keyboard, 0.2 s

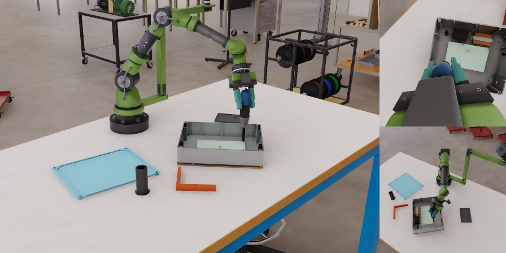R 213 624 1682, 13 88 -45, -96 1 -26, 42. Camera 803, 0 39 92, 100 0 0

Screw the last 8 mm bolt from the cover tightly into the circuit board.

> f1 w1 x10
